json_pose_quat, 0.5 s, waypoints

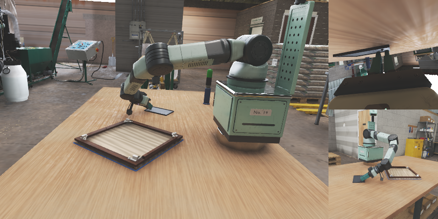R 404 -383 27, -47 -70 -54, 83 -56 -1, 11. Camera 373 879 396, -4 -96 -29, -100 3 5
{"arm": {"position": [0.404, -0.383, 0.027], "rotation": [0.224, 0.773, 0.415, -0.425], "gripper": 0.011}}

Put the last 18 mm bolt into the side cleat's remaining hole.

{"arm": {"position": [0.405, -0.383, 0.023], "rotation": [0.222, 0.775, 0.416, -0.421], "gripper": 0.000}}
